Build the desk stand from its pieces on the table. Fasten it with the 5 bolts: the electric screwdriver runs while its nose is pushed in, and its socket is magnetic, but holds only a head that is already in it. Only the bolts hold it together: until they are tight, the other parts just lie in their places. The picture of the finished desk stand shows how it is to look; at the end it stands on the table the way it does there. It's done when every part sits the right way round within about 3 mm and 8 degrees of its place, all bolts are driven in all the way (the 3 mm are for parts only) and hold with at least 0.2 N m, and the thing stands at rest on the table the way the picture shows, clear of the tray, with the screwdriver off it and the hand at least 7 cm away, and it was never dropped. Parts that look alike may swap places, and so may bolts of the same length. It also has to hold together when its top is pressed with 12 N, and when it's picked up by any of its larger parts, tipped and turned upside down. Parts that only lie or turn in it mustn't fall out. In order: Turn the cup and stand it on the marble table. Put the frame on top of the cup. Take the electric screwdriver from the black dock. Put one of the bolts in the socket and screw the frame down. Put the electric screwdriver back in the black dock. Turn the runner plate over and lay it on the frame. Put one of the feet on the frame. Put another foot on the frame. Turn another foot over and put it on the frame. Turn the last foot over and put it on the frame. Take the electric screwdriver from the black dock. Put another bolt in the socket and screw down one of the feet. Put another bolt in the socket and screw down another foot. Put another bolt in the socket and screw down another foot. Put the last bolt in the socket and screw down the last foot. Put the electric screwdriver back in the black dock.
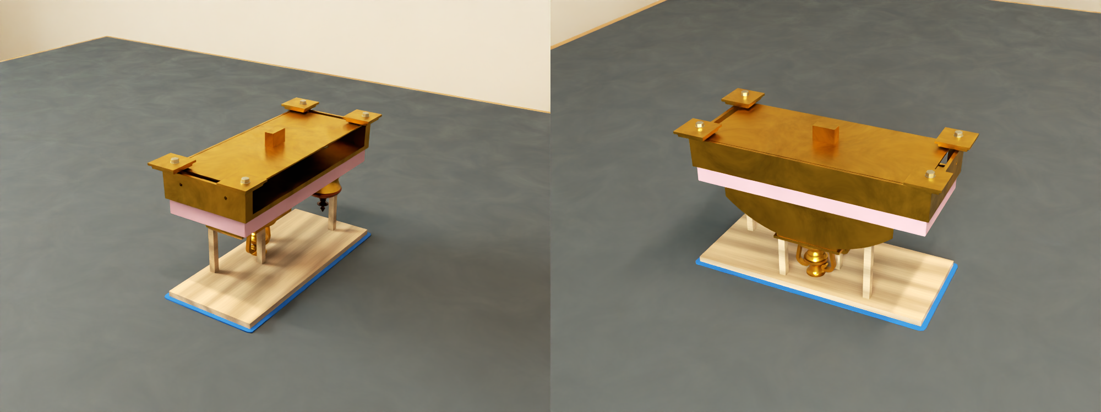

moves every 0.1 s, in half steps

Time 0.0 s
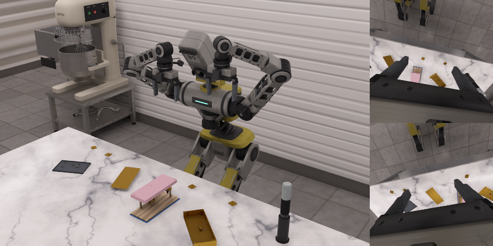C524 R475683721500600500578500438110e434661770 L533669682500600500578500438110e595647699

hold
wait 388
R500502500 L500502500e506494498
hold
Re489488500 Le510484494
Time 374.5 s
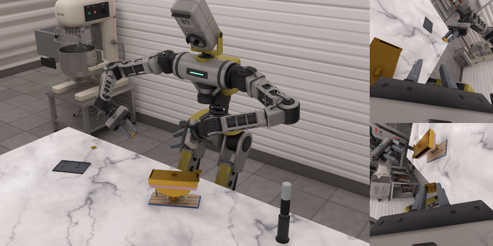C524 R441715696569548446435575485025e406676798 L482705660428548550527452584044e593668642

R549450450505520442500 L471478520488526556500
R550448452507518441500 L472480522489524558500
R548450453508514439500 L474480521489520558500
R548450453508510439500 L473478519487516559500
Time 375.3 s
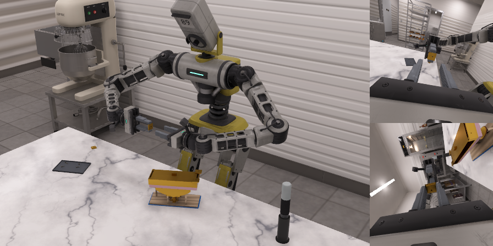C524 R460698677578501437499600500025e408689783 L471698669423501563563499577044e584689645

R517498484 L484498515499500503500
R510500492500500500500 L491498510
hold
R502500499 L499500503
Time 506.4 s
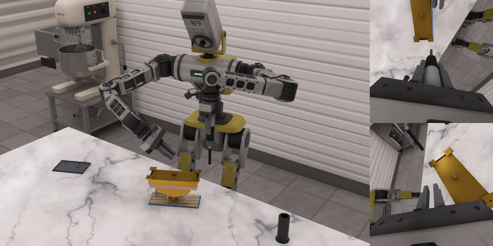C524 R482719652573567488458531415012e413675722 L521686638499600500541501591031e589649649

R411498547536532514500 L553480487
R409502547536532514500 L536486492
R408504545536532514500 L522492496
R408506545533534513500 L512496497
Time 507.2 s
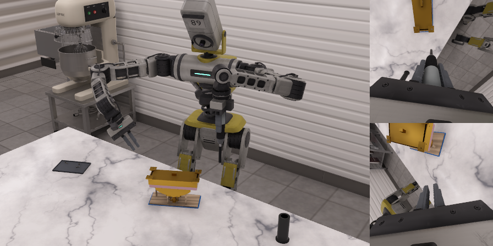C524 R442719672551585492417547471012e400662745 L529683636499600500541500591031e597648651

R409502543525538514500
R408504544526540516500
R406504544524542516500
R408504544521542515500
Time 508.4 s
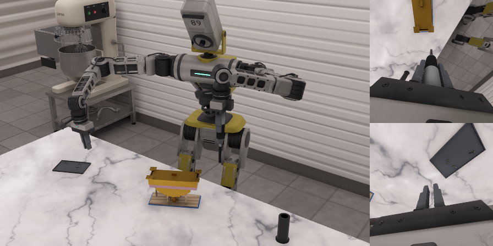C524 R385735700512599499430510571012e397660768 L529683636500600500541500591031e597648651

R431564532506544519500
R440560528505538517500
R454552520503528512500
R477540512500516506500
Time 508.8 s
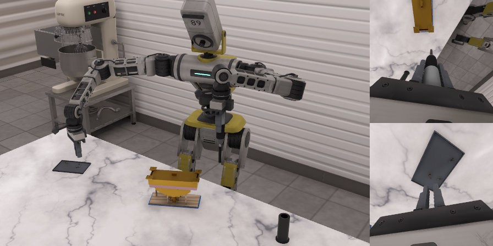C524 R374747705501600500449501586012e397663767 L529684636500600500541500591031e597648651

R493528505501506504500
R500516500501502502500
R502510499
hold
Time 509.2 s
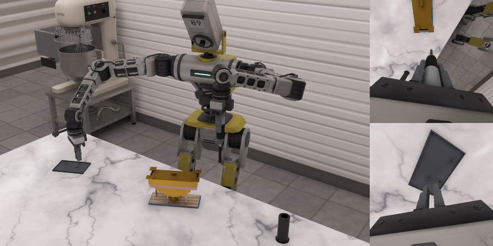C524 R374750705500600500451500587012e397664766 L529684636500600500541500591031e597648651

R500502500
hold
hold
hold
R500500500
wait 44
R502502499500500500503
R501510497500498500500
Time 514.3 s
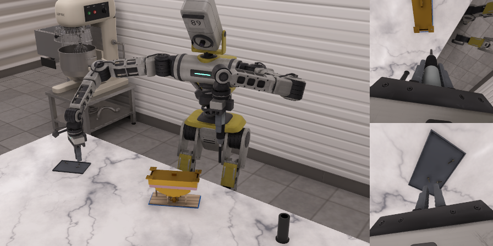C524 R374751705500600500451500587014e397664766 L529684636500600500541500591031e597648651

R500522496500496500496
R500530494
R502534495500498500500
R501528497
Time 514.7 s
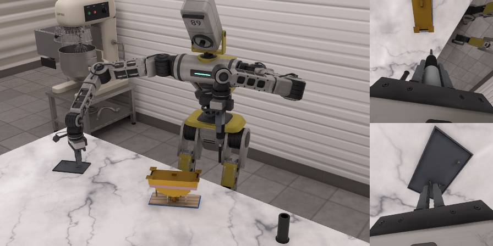C524 R374757704500600500449500586011e397667763 L529684636500600500541500591031e597648651

R500520500
R500510500
R500506500500500500503
hold
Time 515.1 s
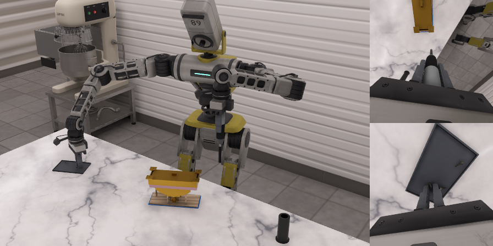C524 R374760704500600500449500586012e397668761 L529683636500600500541500591031e597648651

hold
R500502500500500500496
hold
R500502500500500500497
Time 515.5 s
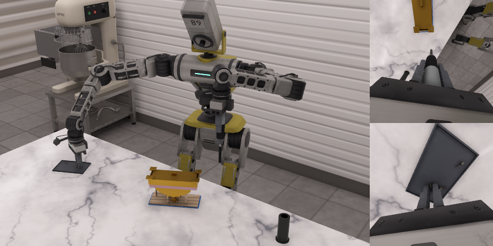C524 R374760704500600500449500586009e397668761 L529684636500600500541500591031e597648651

hold
R500502500500500500497
hold
hold
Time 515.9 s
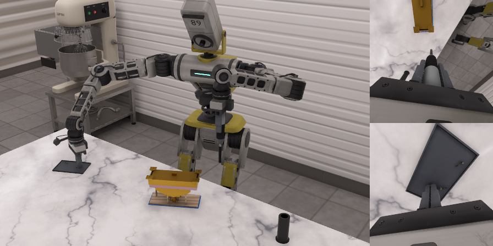C524 R374760704500600500449500586002e397668761 L529684636500600500541500591031e597648651

R501502502500500500505
hold
hold
hold
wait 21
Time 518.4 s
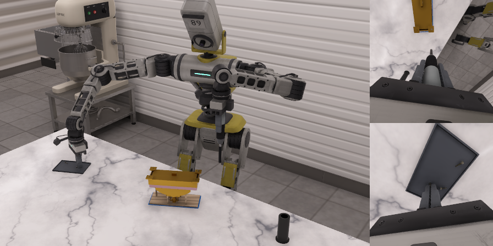C524 R374760704500600500449500586002e397668762 L529684636500600500541500591031e597648651

R500492500
R500478500
R507460495499494496500
R519450493498484490500
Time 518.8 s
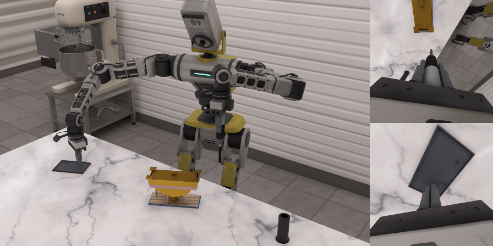C524 R375754703502600500446501584002e397666763 L529684636500600500541500591031e597648651

R537456485495470483500
R555472480494456474500
R565484478491450471500
R568484475486448471500e499500487
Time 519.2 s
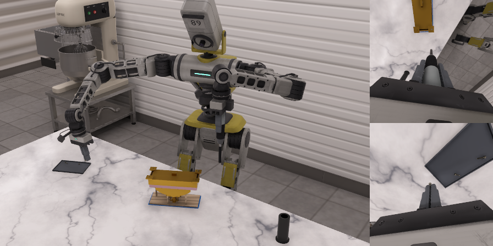C524 R387748699521598498424518562002e397665764 L529684636500600500541500591031e597648651

R566482476484448470500
R566482476481450469500
R566484476477452470500
R566484476475452471500
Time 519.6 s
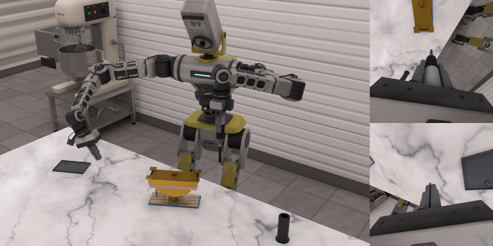C524 R401744694543590495413543526002e397666761 L529683636500600500541500591031e597649651

R566480476474452472500 L491498506500498500500
R566478476469454471500 L482498514500494500500
R565480478465458471500 L462496524500486500500
R565482480463458472500 L440494533500480500500e452482489
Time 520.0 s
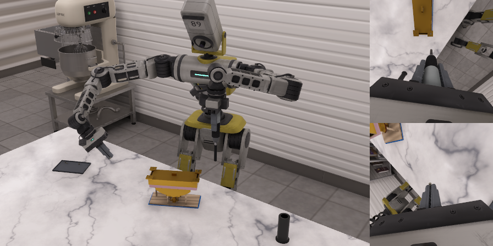C524 R416739689563577493423562485002e398670758 L523683640500600500534500594031e594648650

R566480478461460473500 L426492541500476500500
R566478476461462473500 L418492544500472500500
R564478477459466473500 L415492547500470500500
R562478477455468473500 L414490548500472500500
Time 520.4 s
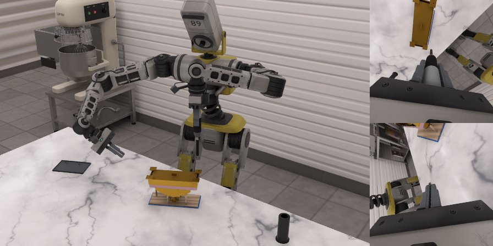C524 R428735684577563492442565451002e399674755 L508682648500600500516500599031e578644648

R562478477453470474500 L414490548501472502500
R562478477451472474500 L414490548501470502500
R562478477450474473500 L414492548500470500500
R561478480448478473500e511528480 L412492550500472500500
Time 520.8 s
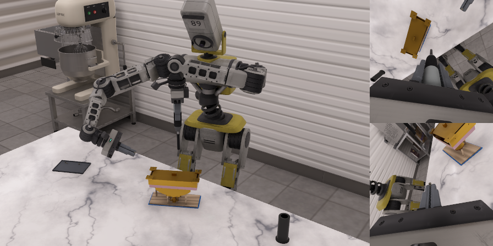C524 R444730679591540491471547417002e402681751 L486680660500600500492500600031e559641650

R560478478448482473500 L412490550498472501500
R562478477447484476500 L414490548498470501500
R556480480450486477500 L420492543500472500500
R546482481455490479500 L431492536501476502500
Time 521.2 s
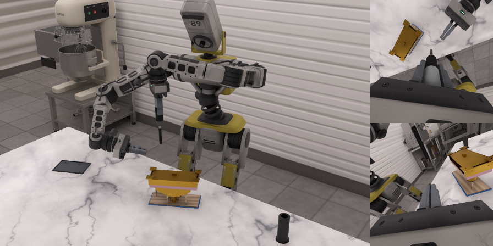C524 R456725674598519490487515402002e405688747 L468679670500600500471500596031e540637657

R535486486467496483500 L450498526501484502500
R524490490478498489500 L470508516500490500500
R515494494487498494500 L486512508
R507496497492500497500 L495510504
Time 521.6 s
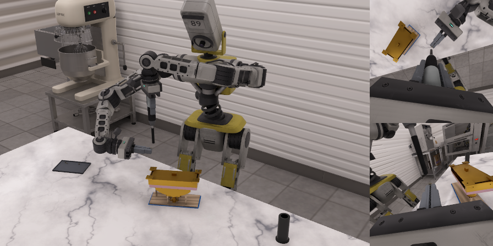C524 R461723672599510490490501401002e408692745 L462680673500600500464500593031e532638662

R504498500 L501506502
R503500501498500501500 L502504499
hold
hold
hold
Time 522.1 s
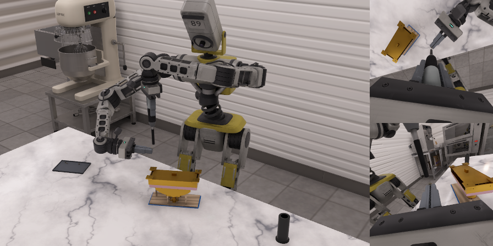C524 R461723672599510490489500401002e408692745 L462681673500600500465500594031e532638661

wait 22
L500500500
L496504500
L491510499
L491512499
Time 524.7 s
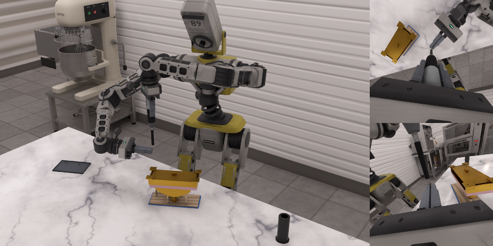C524 R461723672599510490489500401002e408692745 L461683673500600500465500594031e532639662

L493512499
R502498499 L496508500
L497504499
L500502500
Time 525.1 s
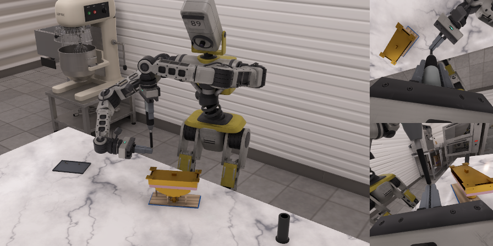C524 R461723672599510489489500401002e408692745 L460685672500600500465500594031e531640662

L500502500
L500504500
L500508500
L500510500
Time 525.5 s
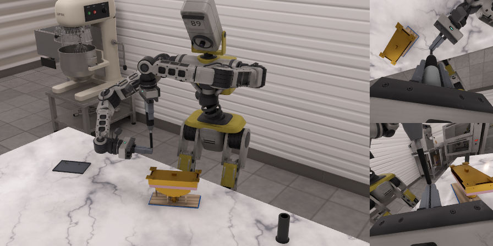C524 R461723672599510489489500401002e408692745 L460685672500600500465500594031e531640662

L500510500
R500494500 L500510500
L500512500
L500512500
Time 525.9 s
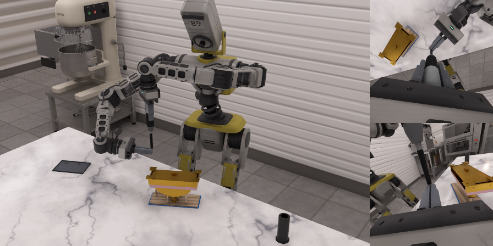C524 R461724672599511489489500401002e408692745 L460687672501600500465500594031e531641662

L500512500499500503500
hold
hold
hold
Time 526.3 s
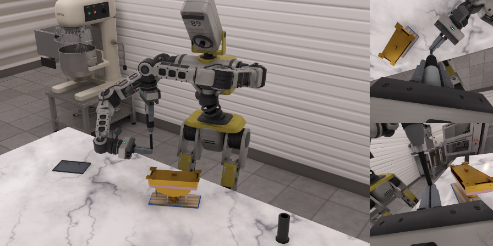C524 R461724672599511489489500401002e408692745 L460687672500600500464500593031e531641661

R500494500499498496505
L500498500
R502496499 L500494500500500500500
hold
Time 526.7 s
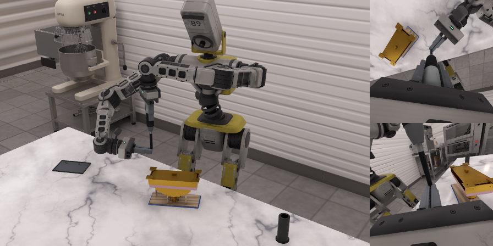C524 R461723672599509490490499401002e408692745 L460686672500600500464500593031e531641661

hold
hold
hold
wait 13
R500498500500500500514
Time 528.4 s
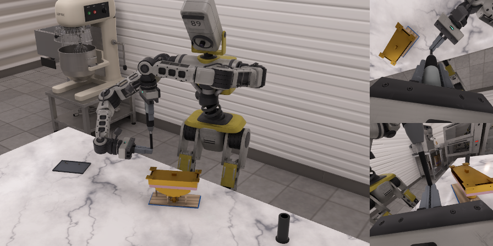C524 R461723672599509490490499400002e408692745 L460686672500600500464500593031e531641662

hold
L500500500
hold
L500494500
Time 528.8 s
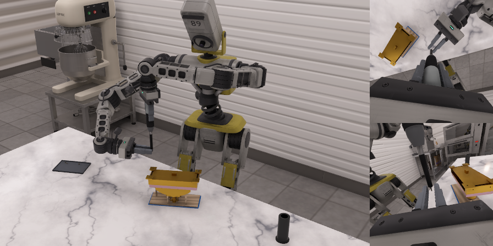C524 R461723672599509490490499400016e408692745 L460687672500600500464500593031e531641661

L500484500
L500472500
L500466500
L500468500
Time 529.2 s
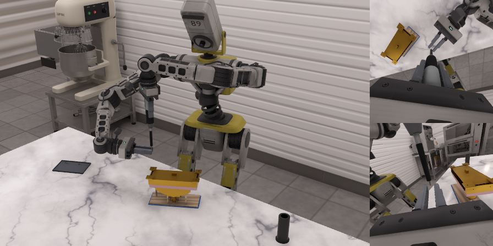C524 R461723672599509490490499400016e408692745 L460682672500600500464500593031e531639662

L500480500
L502492499
hold
hold
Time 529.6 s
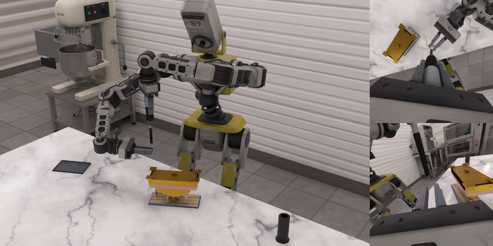C524 R461723672599509490490499400016e408692745 L460680672500600500464500593031e531637663

hold
hold
hold
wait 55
R494500502 L501498493
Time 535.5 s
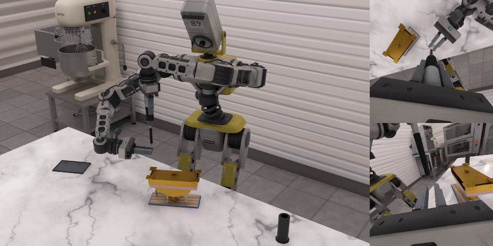C524 R461723672599509490490499400016e408692745 L460680672500600500464500593031e531637663

R482500503 L503502481
R479500496500502500526 L505506459
R490498480 L509512436
R501498459501502502500 L512514422
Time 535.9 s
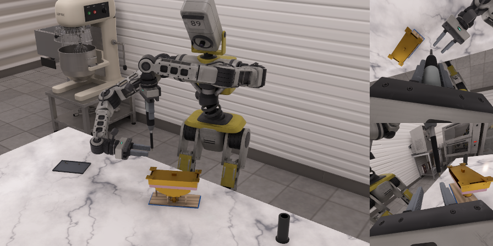C524 R458723669599509489489499401042e408692744 L462682661500600500464500593031e533639661

R503498432501504502500 L514516417499500503500
R503498417501504502500 L511516431
R501500411501504504500 L509514453
R501504426501504502500 L503512475
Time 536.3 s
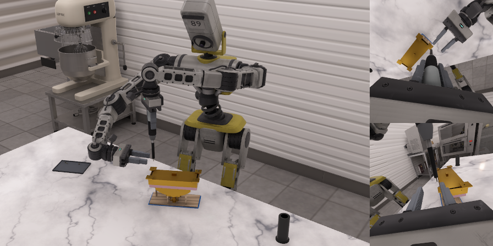C524 R458723652598511487486500401042e416693728 L464685648499600499464500593031e535642659

R499512455501504502500 L501510491
R498516479 L500506500
R499514492 L501502502
R501510497
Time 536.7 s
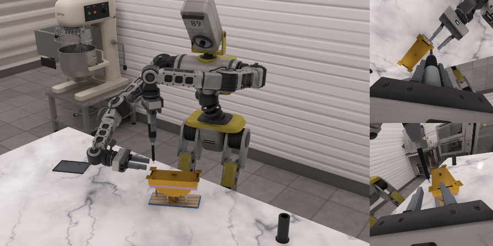C524 R458726647598512485485500401042e423693720 L464687648499600499464500593031e535643658

R498506501
hold
hold
hold
hold
R500500500
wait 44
R506502498 L498502501
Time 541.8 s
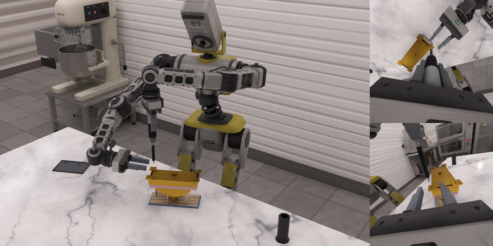C524 R458726647598512485485500401042e423693720 L464687648499600499464500593031e535643658

R516504496 L497510499
R524508495 L497516499
R526508496 L497514499
R523506497 L498510501
